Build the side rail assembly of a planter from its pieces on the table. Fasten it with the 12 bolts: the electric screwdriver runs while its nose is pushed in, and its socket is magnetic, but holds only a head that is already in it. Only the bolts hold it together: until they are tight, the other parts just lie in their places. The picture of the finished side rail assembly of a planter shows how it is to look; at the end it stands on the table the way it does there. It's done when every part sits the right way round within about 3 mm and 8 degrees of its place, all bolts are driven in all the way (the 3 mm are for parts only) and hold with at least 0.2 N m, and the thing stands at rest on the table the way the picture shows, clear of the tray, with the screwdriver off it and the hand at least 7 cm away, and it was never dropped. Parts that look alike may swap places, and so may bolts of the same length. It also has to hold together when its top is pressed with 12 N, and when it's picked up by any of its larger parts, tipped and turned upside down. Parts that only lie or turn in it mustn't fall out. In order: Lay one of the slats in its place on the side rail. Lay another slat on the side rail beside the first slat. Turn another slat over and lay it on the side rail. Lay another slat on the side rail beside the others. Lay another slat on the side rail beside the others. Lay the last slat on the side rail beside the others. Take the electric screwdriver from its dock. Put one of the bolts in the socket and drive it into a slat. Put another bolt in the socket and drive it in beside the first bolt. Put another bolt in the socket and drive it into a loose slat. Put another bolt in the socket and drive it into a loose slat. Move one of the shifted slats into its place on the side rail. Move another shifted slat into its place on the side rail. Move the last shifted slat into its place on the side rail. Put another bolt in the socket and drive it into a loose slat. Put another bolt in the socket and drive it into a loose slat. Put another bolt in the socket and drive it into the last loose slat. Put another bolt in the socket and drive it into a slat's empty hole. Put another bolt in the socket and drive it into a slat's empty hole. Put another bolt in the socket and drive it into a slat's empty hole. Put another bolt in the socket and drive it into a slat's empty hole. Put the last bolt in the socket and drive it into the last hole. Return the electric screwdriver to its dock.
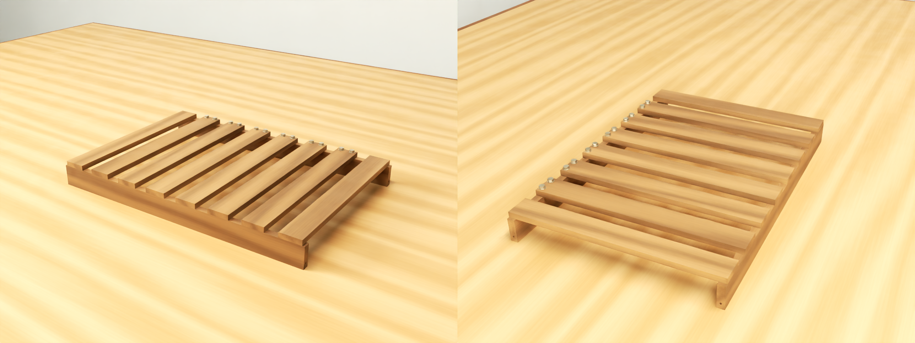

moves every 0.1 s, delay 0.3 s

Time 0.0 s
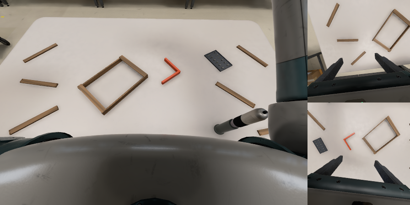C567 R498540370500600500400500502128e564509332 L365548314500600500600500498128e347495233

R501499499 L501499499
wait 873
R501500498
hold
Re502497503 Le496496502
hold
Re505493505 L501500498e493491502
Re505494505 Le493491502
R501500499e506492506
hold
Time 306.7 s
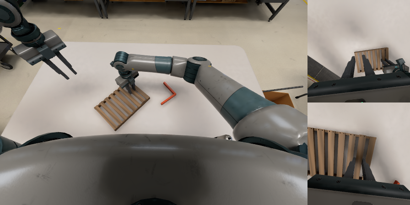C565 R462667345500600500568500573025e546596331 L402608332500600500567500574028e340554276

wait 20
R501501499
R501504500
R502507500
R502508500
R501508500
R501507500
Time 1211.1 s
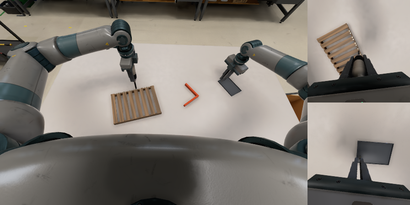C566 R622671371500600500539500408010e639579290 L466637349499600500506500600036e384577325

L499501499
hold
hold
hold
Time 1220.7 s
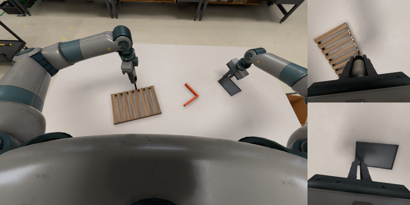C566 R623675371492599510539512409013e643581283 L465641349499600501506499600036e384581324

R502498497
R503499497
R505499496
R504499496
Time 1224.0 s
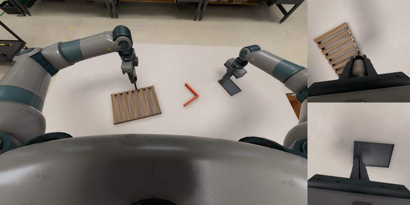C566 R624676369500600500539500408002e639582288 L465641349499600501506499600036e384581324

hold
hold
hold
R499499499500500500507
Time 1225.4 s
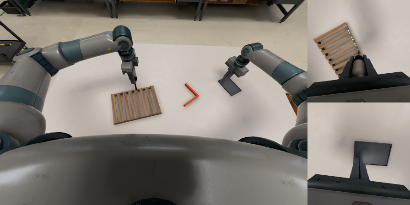C566 R624672369500600500539500408002e639585286 L465641349499600501506499600036e384581324

R428494490505465516500
R428495489507465516500
R429496488509465516500
R429497488511465516500
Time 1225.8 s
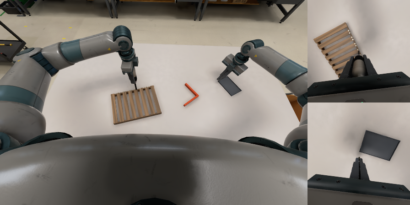C566 R606665366487599501564509424002e641585284 L465641349499600501506499600036e384581324

R429496490512465516500
R429496491513466516500
R429497491515467516500
R431498489516467516500
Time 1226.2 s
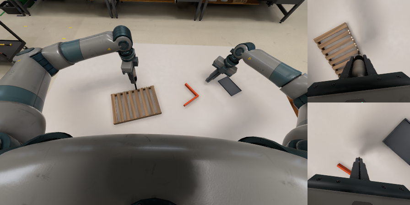C566 R584664363470595502585528455002e639589283 L465641349499600501506499600036e384581324

R430499486518468516500
R429498485520469516500
R428498485521470516500
R429497487522471516500
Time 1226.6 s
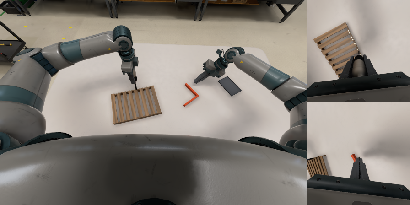C566 R563664360453588503588547494002e636594284 L465641349499600501506499600036e384581324

R430498488523472515500
R431498489525473515500
R431498489526474515500
R430497488527475515500
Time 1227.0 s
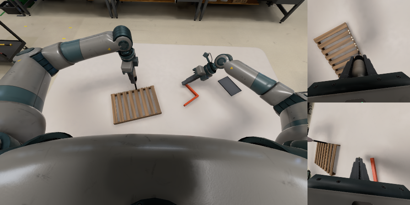C566 R541663355438578504575558533002e631602284 L465641349499600501506499600036e384581324

R431497488529476515500
R431497489530478515500
R431496488531479515500
R430495487531481515500
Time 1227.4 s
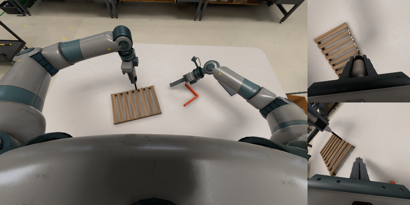C566 R522663352427568504554555564002e625609284 L466641349499600501506499600036e384581324

R430495486531482514500
R431497487530484514500
R436500489529486513500
R444505491525489511500
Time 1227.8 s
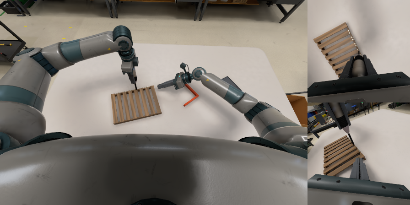C566 R498662348415552505525533591002e611622283 L466641349500600501506499600036e384581324

R459509495518493508500
R474512497
R487511499
R494508499
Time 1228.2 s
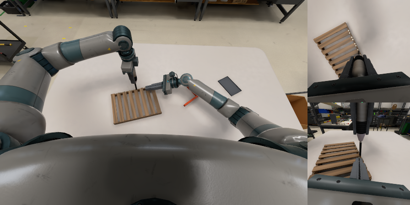C566 R478663345408538505508506599002e598632281 L466641349500600501506499600036e385581324

R498504499
hold
hold
hold
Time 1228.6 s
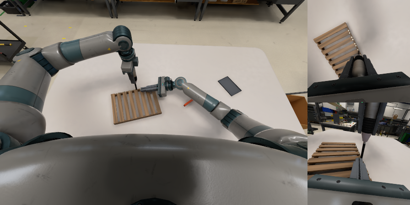C566 R473666345407535506506500600002e595634281 L466641349500600501506499600036e385581324

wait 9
L499502499
L499501498
L499498498
L499495498
L499493498
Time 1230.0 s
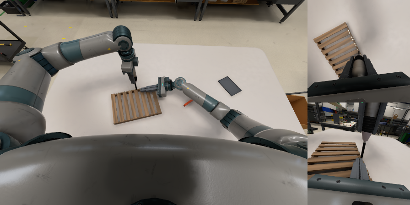C566 R473667345407535506506500600002e595634281 L466641349500600501506499600036e385581324

L498489498
L498475498
L499459498
R500497498 L501446499e500459513
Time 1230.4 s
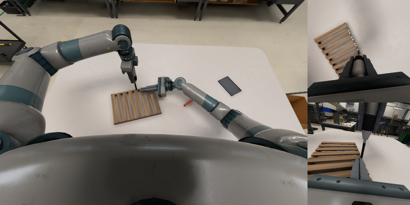C566 R473667345407535506506500600002e595634280 L465640349500600501506499600036e384581324

R499494499 L500441502
R492487505501500502500 L490445510e492451508
R482481512501500506500 L477456518e483453500
R469478521501500511500 L463473528
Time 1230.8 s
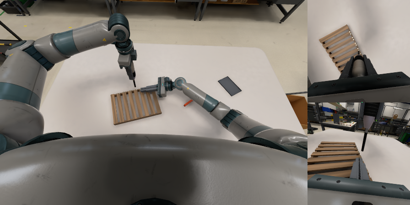C566 R473667345407535506506500600002e595634280 L465629348499600501506499600035e384576326

R458478529501500514500 L456485534
R451479535501500516500 L456496535
R448480538501501516500 L461501531
R450481535501501516500 L474503521
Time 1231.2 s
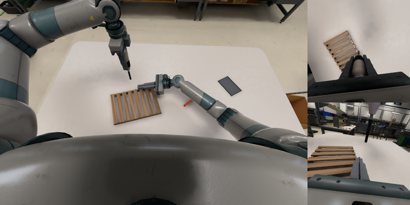C566 R467661349404529506506500600002e591634283 L458616355499600500506500600036e380561327

R456482529501501514500 L487502511
R470487518501501510500
R483493509
hold
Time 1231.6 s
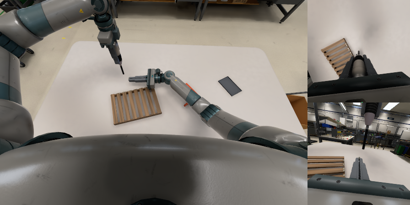C566 R452655361401512506506500600002e571636288 L447617364500600500506500600036e374559323

hold
hold
hold
hold
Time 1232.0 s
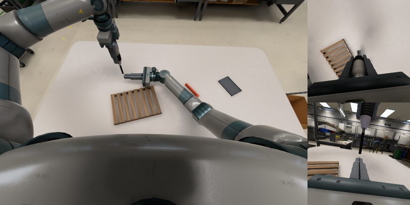C566 R446653364400505506506500600002e560636290 L447617365499600500506500600036e374559322

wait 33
L501499499
L503502499
L504505499
L504506499
R501498499 L503505499
L502504498
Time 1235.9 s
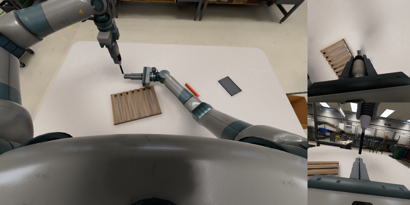C566 R446653364400505506506500600002e560636291 L446617365499600500506500600036e374559322

L501504498
L501505498
L501505499
L501506499
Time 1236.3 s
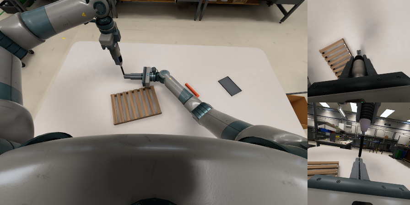C566 R446653364400505506506500600002e560636291 L447620365499600500506500600036e374561322

R501496499500500501507 L501507499
hold
hold
hold
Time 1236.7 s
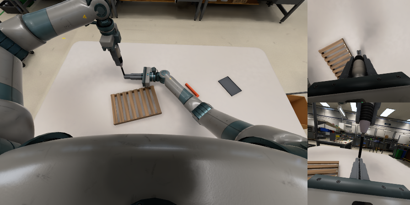C566 R446654364400506506506500600003e560636291 L447621365499600500506500600036e374561322

hold
L501500498
L501498498
L501497498
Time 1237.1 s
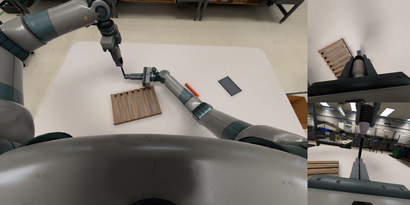C566 R446654364400506507507500600003e561636290 L447622365499600500506500600035e374562322

L501496498
hold
hold
hold
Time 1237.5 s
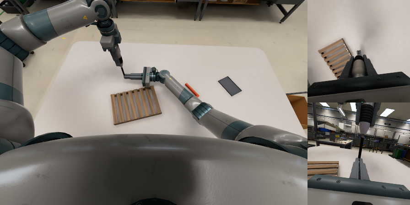C566 R446654364400506507507500600003e560636291 L447622365499600500506500600036e374561322

L501500499
hold
hold
Le504513500
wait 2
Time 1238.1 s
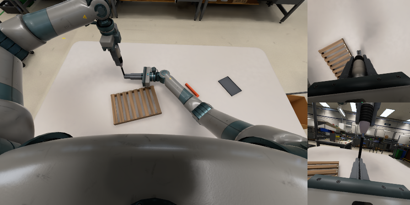C566 R446654364400506506506500600003e560636291 L447621365499600500506500600036e374561322

hold
hold
hold
hold
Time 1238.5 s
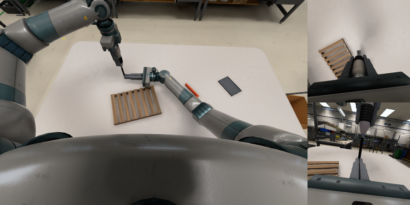C566 R446654364400506506506500600003e560636291 L447622365499600500506500600036e375564322

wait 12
R501498499500500500514
R501498499500500500513
R501499499
hold
hold
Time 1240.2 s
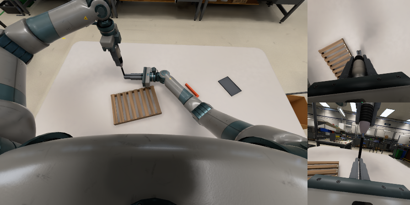C566 R446653364400506506506500600016e560636291 L447622365499600500506500600036e375565322

hold
R502499499
R506498499
R512497498
R523496497
R533495494 L502497498
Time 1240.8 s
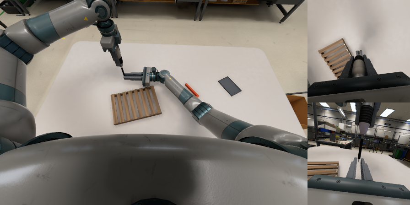C566 R446654364400506506506500600016e560636291 L447622365499600500506500600036e375565322

R546498491500500497500 L508498495
R555502487500500494500 L516498490
R561506483500499490500 L531499483500501500500
R564510480499499488500 L544499477
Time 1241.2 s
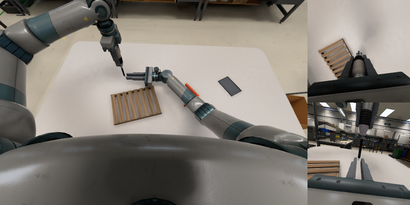C566 R451653364400506507507500600016e565636289 L447622365499600500506500600036e375565322

R565511477499499487500 L554502473
R565513476499500486500 L557505472
R563512476499500486500 L550513474
R557512478499499487500 L539520479
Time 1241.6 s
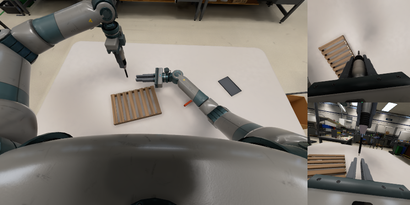C566 R469655360401515507507500600016e583635285 L455622361499600501506499600036e379566325

R546509482499499490500 L525526486
R532506487500499493500 L514527491
R518503492 L506523495
L501516498
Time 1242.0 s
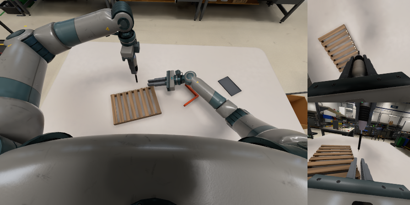C566 R490659352405531506507500600016e605629279 L471627352499600501507500600036e391571330

L500508499
hold
hold
hold
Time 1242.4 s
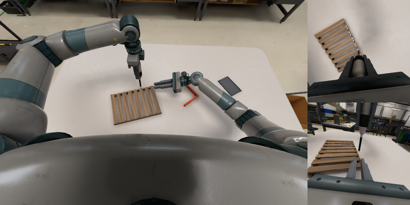C566 R497661349407535506506500600016e609627277 L474635351499600500507500600036e392575330

hold
hold
hold
hold
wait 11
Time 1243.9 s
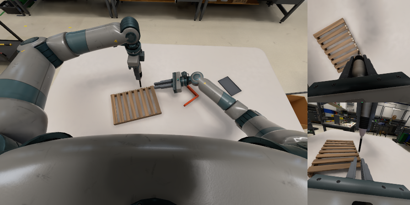C566 R497661349407535506506500600016e609627277 L474635351499600500507500600036e392575330

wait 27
L501499499
L502500498
L503501498
L503502498
L502502499
L501502499
L501502499
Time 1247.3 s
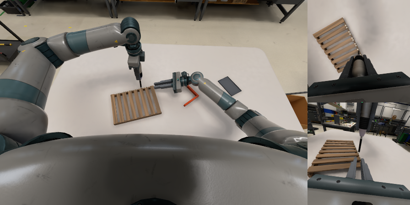C566 R497661349407535506506500600016e609627277 L474636351499600500507500600036e392576330

L500502499
L500502498
L500501499
L500500499
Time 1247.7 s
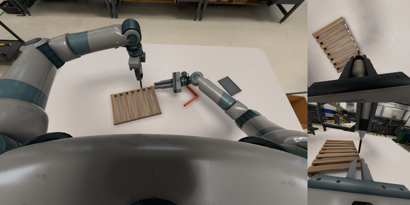C566 R497661349407535506506500600016e609627277 L475637351499600500507500600036e393577330

L500499499
hold
hold
hold
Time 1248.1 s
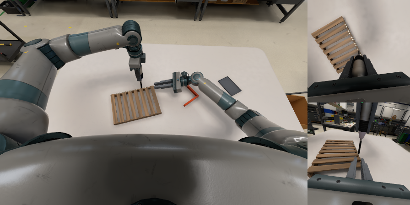C566 R497661349407535506506500600016e609627277 L475638351499600500507500600036e393577329

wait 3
L500499499
L500500499
L500502499
L500504499
L500505499
L499505498
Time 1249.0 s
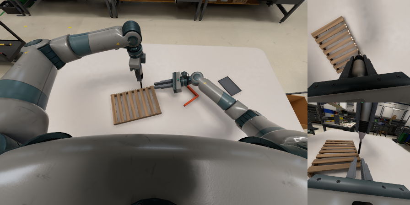C566 R497661349407535506506500600016e609627277 L475639351499600500507500600036e393577329

hold
hold
hold
hold
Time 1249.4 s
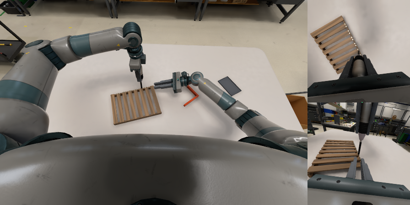C566 R497661350407535506506500600016e609627277 L475640351499600501507500600036e393578330

hold
hold
hold
hold
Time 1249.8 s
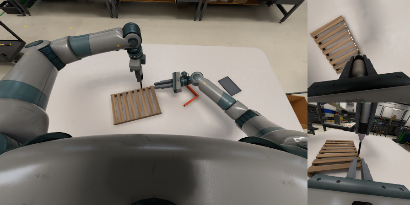C566 R497661350407535506506500600016e609627277 L475640351500600501507499600036e393578329

hold
hold
hold
hold
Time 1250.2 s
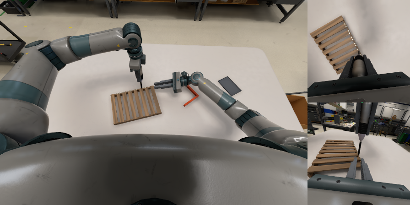C566 R497661350407535506506500600016e609627277 L475640351499600501507499600036e393578329

hold
hold
hold
hold
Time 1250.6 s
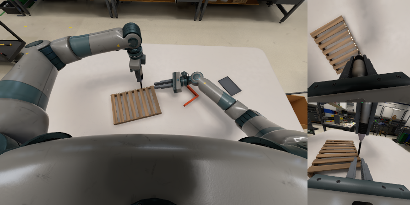C566 R497661350407535506506500600016e609627277 L475640351499600501507499600036e393578329

hold
hold
L499503499
hold
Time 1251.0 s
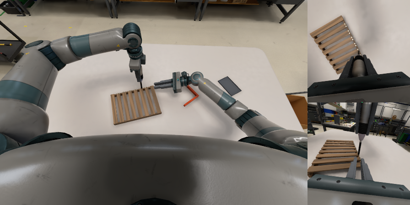C566 R497661350407535506506500600016e609627277 L475640351500600501507499600036e393578329

hold
hold
hold
hold
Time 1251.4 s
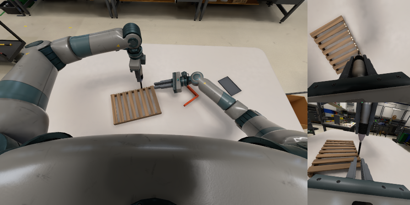C566 R497661350407535506506500600016e609627277 L475640351500600501507500600036e393578329

hold
hold
L499503498
hold
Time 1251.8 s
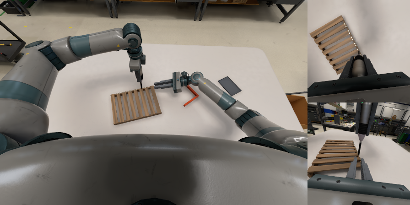C566 R497661350407535506506500600016e609627277 L475640351500600500507500600036e393578329

hold
hold
hold
hold
